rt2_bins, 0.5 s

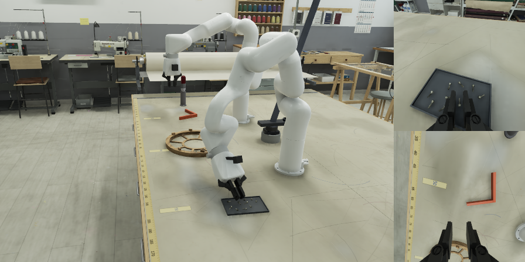R 469 -431 231, 0 0 -100, -97 -25 0, 24. L 369 534 42, -22 79 -57, 96 27 0, 12. Camera 728 1462 645, -20 -91 -35, -98 21 2

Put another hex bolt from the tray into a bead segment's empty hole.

0 128 128 128 128 128 128 186 128 128 121 128 128 131 220
